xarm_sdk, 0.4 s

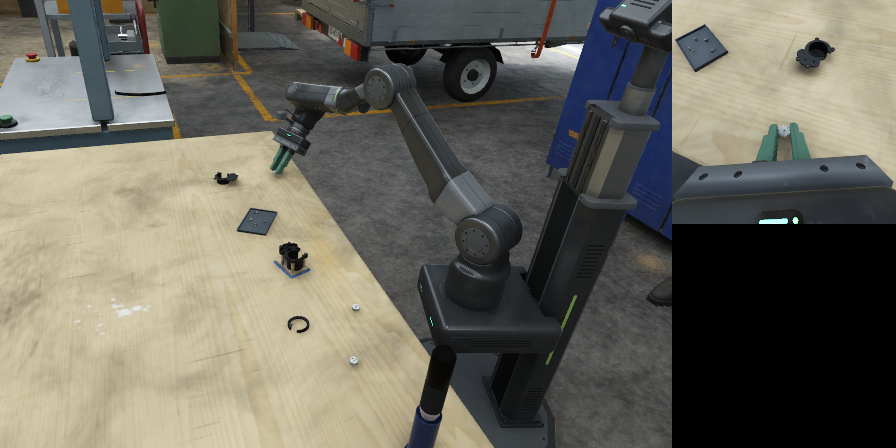R 577 -455 787, 47 43 -77, 68 -74 0, 17. Base. Camera 513 942 1488, -8 -84 -54, -100 5 6
arm.set_servo_cartesian([577.0, -454.9, 787.1, 179.9, -39.2, 42.7])
arm.set_gripper_position(128)
base.move(0.0, 0.0, 0.0)

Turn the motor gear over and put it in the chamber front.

arm.set_servo_cartesian([575.8, -455.5, 780.8, 180.0, -45.1, 42.9])
arm.set_gripper_position(1)
